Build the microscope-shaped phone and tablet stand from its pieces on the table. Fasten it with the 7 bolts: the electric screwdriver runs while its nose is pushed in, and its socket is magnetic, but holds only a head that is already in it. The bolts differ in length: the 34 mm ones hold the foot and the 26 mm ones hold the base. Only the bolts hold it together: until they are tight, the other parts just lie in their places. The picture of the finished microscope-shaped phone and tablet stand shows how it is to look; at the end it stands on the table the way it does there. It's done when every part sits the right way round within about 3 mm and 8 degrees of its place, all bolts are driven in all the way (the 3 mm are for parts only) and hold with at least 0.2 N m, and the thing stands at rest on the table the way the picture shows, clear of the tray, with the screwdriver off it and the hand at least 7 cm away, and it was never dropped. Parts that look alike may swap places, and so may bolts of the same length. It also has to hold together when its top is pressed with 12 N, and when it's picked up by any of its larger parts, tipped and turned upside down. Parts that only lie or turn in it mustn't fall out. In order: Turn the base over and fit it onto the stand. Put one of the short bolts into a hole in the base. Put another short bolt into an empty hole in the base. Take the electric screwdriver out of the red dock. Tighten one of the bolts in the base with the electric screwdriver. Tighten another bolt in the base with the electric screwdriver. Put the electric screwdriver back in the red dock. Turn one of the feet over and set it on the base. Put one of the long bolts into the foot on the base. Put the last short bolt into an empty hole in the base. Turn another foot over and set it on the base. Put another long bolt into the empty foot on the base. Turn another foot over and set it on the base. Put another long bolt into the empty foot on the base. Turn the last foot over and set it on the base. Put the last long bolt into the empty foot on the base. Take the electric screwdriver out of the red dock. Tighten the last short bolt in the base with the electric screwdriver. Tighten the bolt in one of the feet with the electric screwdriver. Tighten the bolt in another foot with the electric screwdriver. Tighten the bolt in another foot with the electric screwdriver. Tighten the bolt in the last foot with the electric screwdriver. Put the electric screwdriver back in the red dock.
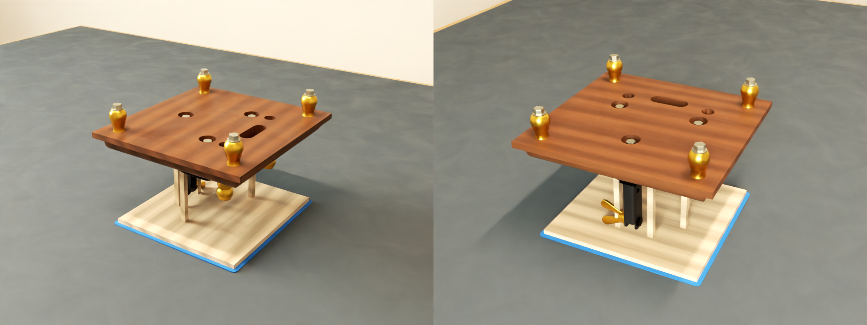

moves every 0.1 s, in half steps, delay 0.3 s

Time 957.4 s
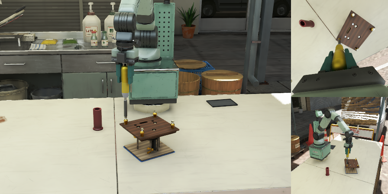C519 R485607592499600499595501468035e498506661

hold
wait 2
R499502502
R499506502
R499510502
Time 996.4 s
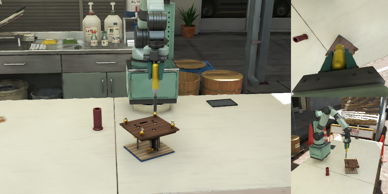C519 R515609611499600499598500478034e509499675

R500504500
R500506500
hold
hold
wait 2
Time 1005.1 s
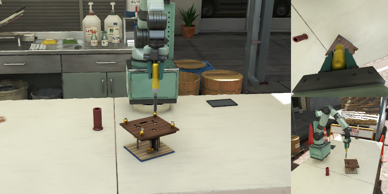C519 R515608611500600499598500478034e509499675

R517474466
R526478448
R533484436
R535494433
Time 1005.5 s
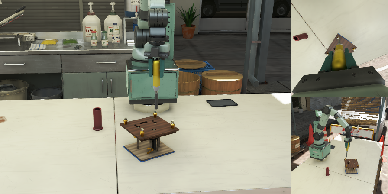C519 R516605608500600499598500478034e509499675

R531500435
R526504441
R520506452
R513508468
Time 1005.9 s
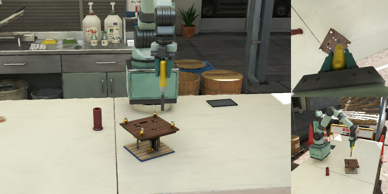C519 R523602595499600499598500478034e512503667

R509506480
R506504490
R504500493
hold
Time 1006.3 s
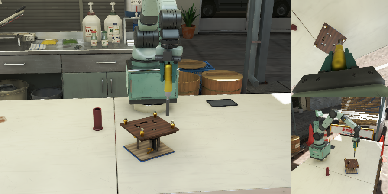C519 R527604586500600499598500478034e514508659

hold
hold
hold
hold
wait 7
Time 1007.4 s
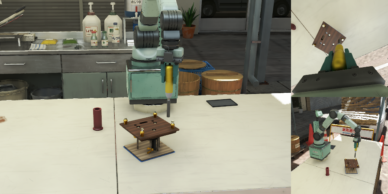C519 R527604585500600499598500478034e515509658

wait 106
R500500500
R501500498
R504500497
R506500497
R508500498
R509502496
R509502496
R509502496
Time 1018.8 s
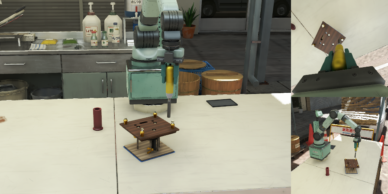C519 R528605584500600499597500478034e515510657

R510500494
R510502494
R510502494
R506504497
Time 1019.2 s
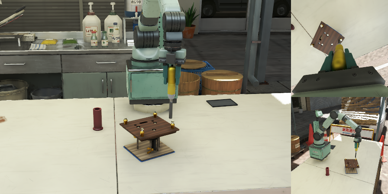C519 R530605584500600499597500478034e516511656

R504504497
R501504498
R501504498
R500504500
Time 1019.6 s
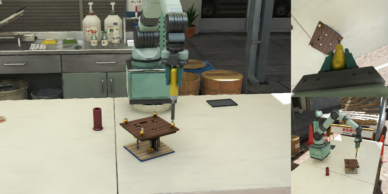C519 R532606583500600499598500478034e517512655

R500504500
R500498500
hold
hold
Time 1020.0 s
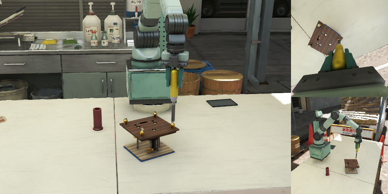C519 R532607582500600499598500478034e517512654

hold
hold
hold
hold
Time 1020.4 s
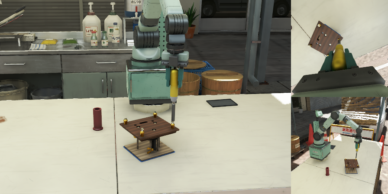C519 R532607582500600499598500478034e517512654

hold
R500500500
R501502503
R501506503
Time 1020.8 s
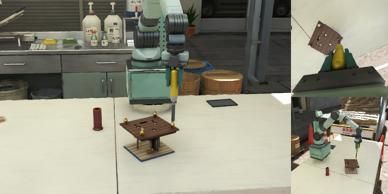C519 R532607582500600499598500478034e517512654

R502508501
R503508502
hold
R501506503
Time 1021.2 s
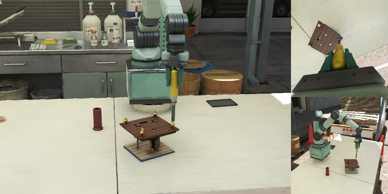C519 R532607582499600499597500478034e517512655

hold
R499508502
hold
hold
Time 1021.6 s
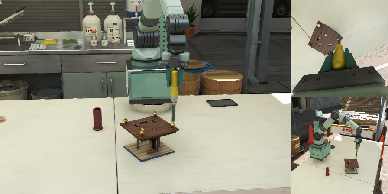C519 R533608582499600498597500478034e518512655

hold
R500506500
R500508500
hold
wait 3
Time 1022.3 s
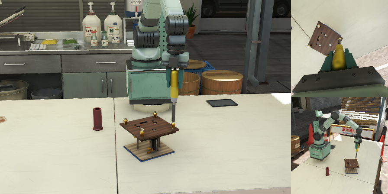C519 R532608583499600499598500478034e518512654

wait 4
R502508501
hold
hold
hold
R500506500
hold
hold
